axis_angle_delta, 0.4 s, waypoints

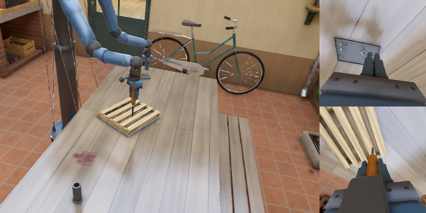R 611 -319 240, 0 0 -100, 88 -48 0, 30. L 394 466 63, 8 -11 -99, 82 57 0, 7. Base. Camera 1140 -1595 1065, -23 81 -54, 93 34 12

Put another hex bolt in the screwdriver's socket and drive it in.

right position: -0.1 0.1 0.2; rotation: -0.55 -0.79 0.27 0.1; gripper: 0.1
left position: -0.1 0.1 0.0; rotation: -0.59 -0.78 0.19 0.1; gripper: 0.9
base: -0.1 -1.8 -5.0
